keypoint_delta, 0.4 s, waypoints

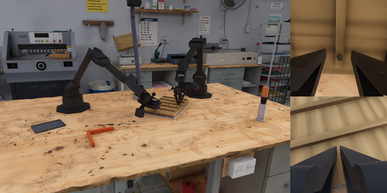R 71 434 1181, 48 67 56, 76 0 -65, 4. L 225 426 1278, 0 100 0, 49 0 87, 28. Camera 1230, 0 29 96, 100 -1 0

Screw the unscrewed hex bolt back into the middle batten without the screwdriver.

R501500499497500501498500502 L501500500467500489532500511
